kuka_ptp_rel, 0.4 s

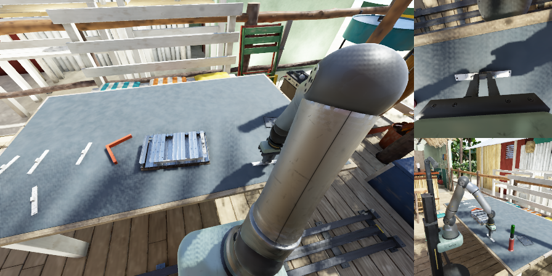R joints 38 17 2 128 -1 35 -31, 351 -224 23, 0 0 -100, 7 100 0, 17. Torso joints 380. Base. Camera 10 134 630, 66 -14 -74, -20 -98 0

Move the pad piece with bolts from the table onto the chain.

PTP_REL {A1 0.01, A2 -0.46, A3 0.01, A4 -0.10, A5 0.02, A6 0.55, A7 -0.01}
GRIP(11.7)
